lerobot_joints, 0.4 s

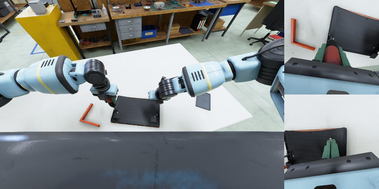R joints 115 24 -125 111 58 -50 -82, 464 -77 843, 31 16 -94, 8 -99 -14, 2. L joints 100 43 -92 117 80 -86 68, 415 173 910, -1 0 -100, -11 -99 0, 36. Torso joints 459. Base. Head 0 56. Camera 152 0 1363, 56 0 -83, 0 -100 0
{"right_j1.pos": 114.7, "right_j2.pos": 24.4, "right_j3.pos": -124.8, "right_j4.pos": 111.0, "right_j5.pos": 58.2, "right_j6.pos": -49.8, "right_j7.pos": -81.7, "right_grip.pos": 1, "left_j1.pos": 99.6, "left_j2.pos": 43.3, "left_j3.pos": -91.8, "left_j4.pos": 116.7, "left_j5.pos": 79.7, "left_j6.pos": -85.8, "left_j7.pos": 67.7, "left_grip.pos": 33, "t1.pos": 458.5, "forward.pos": 0.0, "left.pos": 0.0, "turn_left.pos": 0.0, "pan.pos": -0.1, "tilt.pos": 56.0}

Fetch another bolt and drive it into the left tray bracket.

{"right_j1.pos": 115.3, "right_j2.pos": 19.1, "right_j3.pos": -126.2, "right_j4.pos": 114.6, "right_j5.pos": 47.8, "right_j6.pos": -46.9, "right_j7.pos": -91.1, "right_grip.pos": 0, "left_j1.pos": 99.3, "left_j2.pos": 43.3, "left_j3.pos": -92.0, "left_j4.pos": 116.6, "left_j5.pos": 79.6, "left_j6.pos": -85.4, "left_j7.pos": 67.5, "left_grip.pos": 0, "t1.pos": 458.3, "forward.pos": -0.2, "left.pos": 0.2, "turn_left.pos": 0.0, "pan.pos": -0.1, "tilt.pos": 56.0}
